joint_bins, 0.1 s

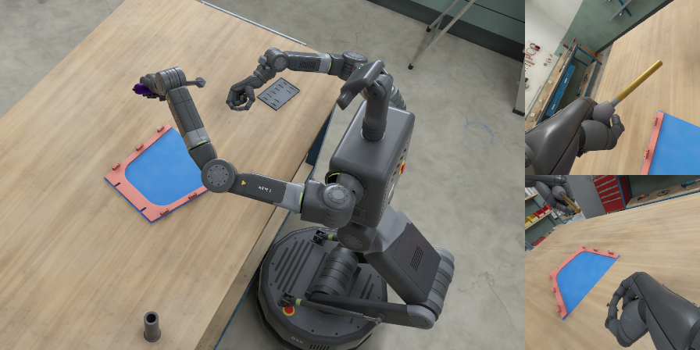R joints 59 50 -49 104 90 -55 52, 510 -102 98, -31 76 -57, 95 20 -25, 0, tips 18 41 105, 19 53 107, 6 45 63, -10 43 56, -22 42 51. L joints 95 15 -54 55 62 -76 -15, 717 97 216, 16 14 -98, -71 70 -2, 0, tips 35 -62 103, 20 -35 71, 5 -34 71, -9 -29 68, -21 -28 67. Torso joints 185. Base. Camera -8 1180 1631, 17 -57 -80, -89 -44 12

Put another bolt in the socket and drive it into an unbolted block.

128 123 129 122 134 127 119 0 128 128 128 128 128 128 128 128 128 128 128 128 128 128 128 124 137 123 159 114 123 150 0 128 128 128 128 128 128 128 128 128 128 128 128 128 128 128 128 128 128 128
